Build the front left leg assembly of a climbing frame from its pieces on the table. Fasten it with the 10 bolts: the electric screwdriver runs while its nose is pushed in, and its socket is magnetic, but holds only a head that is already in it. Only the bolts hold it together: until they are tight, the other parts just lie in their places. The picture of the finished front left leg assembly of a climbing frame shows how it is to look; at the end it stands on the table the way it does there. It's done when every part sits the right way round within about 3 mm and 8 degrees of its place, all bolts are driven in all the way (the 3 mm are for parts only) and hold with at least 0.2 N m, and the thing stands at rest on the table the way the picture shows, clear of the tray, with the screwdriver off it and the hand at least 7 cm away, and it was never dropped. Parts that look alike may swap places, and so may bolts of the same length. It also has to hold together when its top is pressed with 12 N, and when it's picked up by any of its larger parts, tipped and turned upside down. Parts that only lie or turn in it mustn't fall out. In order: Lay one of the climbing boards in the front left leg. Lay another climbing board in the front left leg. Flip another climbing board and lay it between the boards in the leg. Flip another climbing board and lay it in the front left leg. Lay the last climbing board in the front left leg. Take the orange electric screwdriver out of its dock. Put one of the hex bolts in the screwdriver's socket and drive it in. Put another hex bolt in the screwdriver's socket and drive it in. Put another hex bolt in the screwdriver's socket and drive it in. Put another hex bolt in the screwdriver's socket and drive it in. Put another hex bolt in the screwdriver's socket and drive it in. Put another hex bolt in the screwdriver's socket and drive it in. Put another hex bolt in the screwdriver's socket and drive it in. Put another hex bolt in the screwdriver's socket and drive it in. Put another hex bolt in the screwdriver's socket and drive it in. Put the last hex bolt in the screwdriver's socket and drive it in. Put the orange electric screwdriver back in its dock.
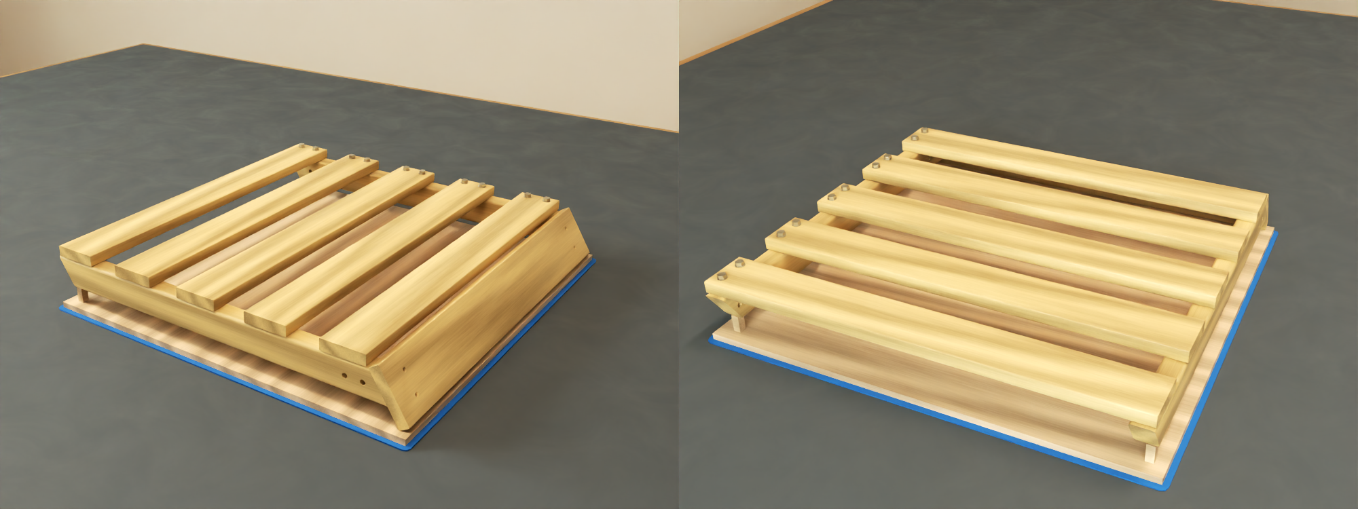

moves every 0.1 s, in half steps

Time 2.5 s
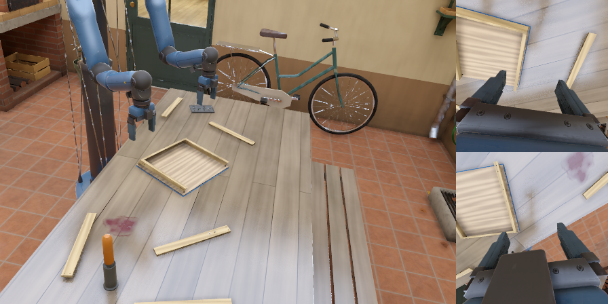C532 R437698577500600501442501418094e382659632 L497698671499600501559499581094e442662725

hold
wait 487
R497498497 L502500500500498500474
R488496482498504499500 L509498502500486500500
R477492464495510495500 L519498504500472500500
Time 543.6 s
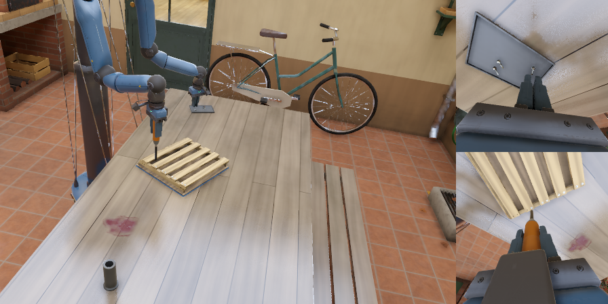C532 R446711603499600500560501420030e382667647 L477760784492599510418499443007e410670760

L500528502
L502522501
L500514502
L500508502
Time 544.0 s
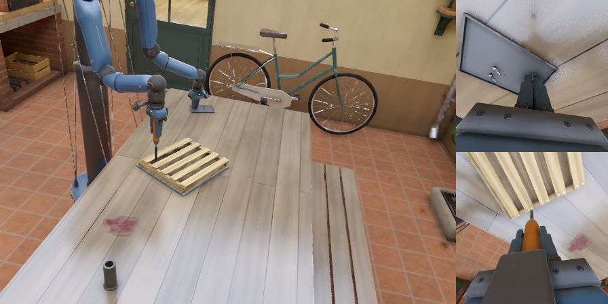C532 R446711603499600500560501420030e382667647 L477765785492599510417499445007e413670761

L500504500
hold
L500504500
L500504500500500500493
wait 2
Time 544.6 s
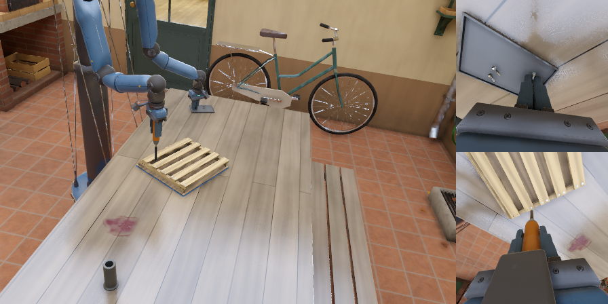C532 R446711603499600500560500420030e382667647 L477765785492599510417499445007e413670761

hold
hold
hold
hold
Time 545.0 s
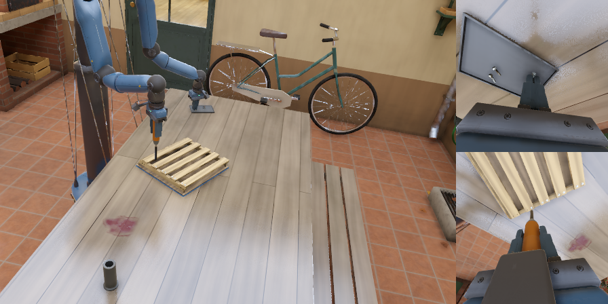C532 R446711603499600500560501420030e382667647 L477765785492599510417499445001e413670761

hold
hold
hold
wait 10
R503498505501502498500 L498498500
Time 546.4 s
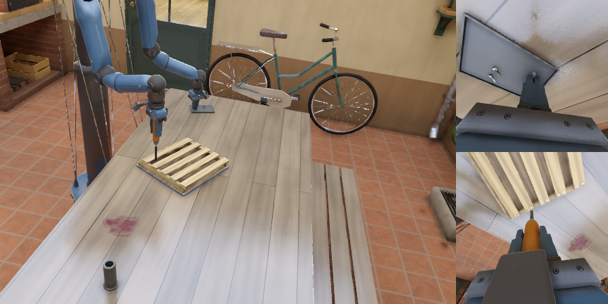C532 R446711603499600500560500420030e382667647 L477765785492599510417499445002e413670761

R513502522505506495500 L498480500
R526508541508512492500 L501460498500502500500
R538516565514522489500 L503454487496506499500
R547520585520528487500 L510460471492512500500
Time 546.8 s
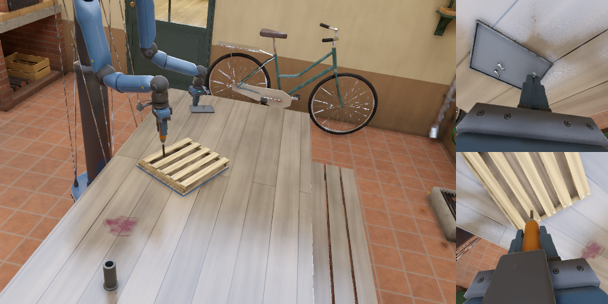C532 R453714614507599508550504413030e381667649 L478757783493599509415499448002e410670760

R545518596522530489500 L517482441482522500500
R542514599524532490500 L525500414474534502500
R538512600529532491500 L523508400469540501500
R534510601531532493500 L519508391467542500500
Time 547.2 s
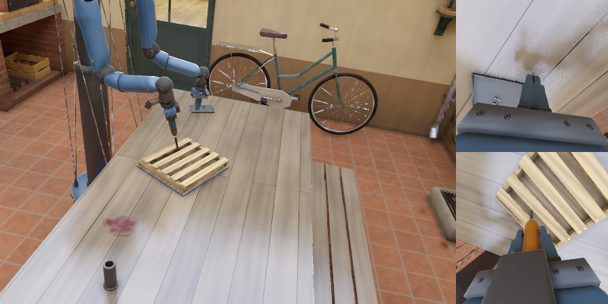C532 R463717635517596524529518406030e379668653 L483757764492599492404490472002e412670760

R527506598530532497500 L514504388467542498500
R521504596531530501500 L509500389467540498500
R514502595533530502500 L503496390465540498500
R512498594532530507500 L498494389465540498500
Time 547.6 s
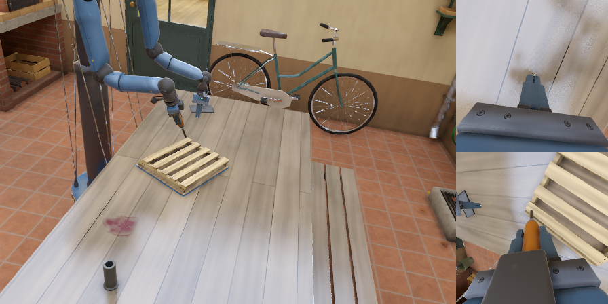C532 R467718656523588541506540409030e376669656 L485757739488595471401489506002e417670759

R507496591533528509500 L494488386465538498500
R502498586533528509500 L490484389467538498500
R500498578529526512500 L486482398469534497500
R500496568526520512500 L483482412470530497500
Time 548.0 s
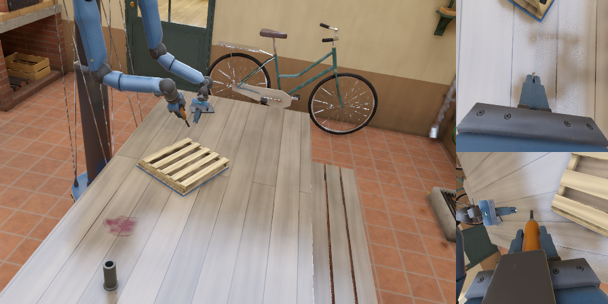C532 R468718674526580554485559421030e374669659 L482754716479586454406496534002e422669757

R500502551518514508500 L484486434477522497500
R500508535511508504500 L490490459485514499500
R500504516507504503500 L495496481492506500500
hold
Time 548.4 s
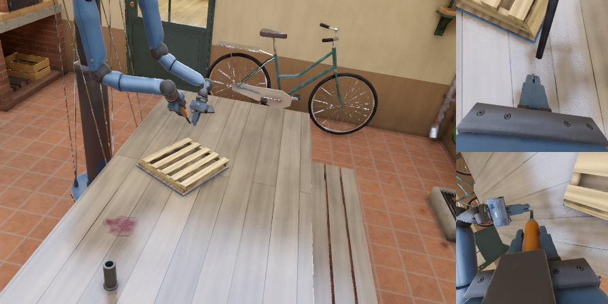C532 R468719681526576559479564426030e373670660 L481753708476582448409500542002e425668755

R500498500
hold
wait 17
R503500503
R508504515
